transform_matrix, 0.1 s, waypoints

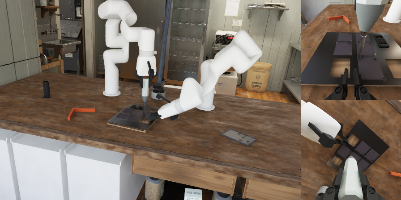R 392 13 215, -1 1 -100, 54 -84 -1, 34. L 420 81 42, -7 -84 -54, -100 8 1, 12. Camera 1652 373 604, -91 -24 -35, -27 96 5
right matrix: 0.841 0.541 -0.009 0.392 0.541 -0.841 0.009 0.013 -0.003 -0.013 -1.000 0.215; gripper: 0.034
left matrix: -0.038 -0.997 -0.068 0.420 -0.543 0.077 -0.836 0.081 0.839 0.005 -0.545 0.042; gripper: 0.012

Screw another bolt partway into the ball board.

right matrix: 0.842 0.540 -0.008 0.392 0.540 -0.842 0.008 0.013 -0.002 -0.011 -1.000 0.215; gripper: 0.000
left matrix: -0.042 -0.997 -0.067 0.420 -0.546 0.079 -0.834 0.081 0.836 0.002 -0.548 0.038
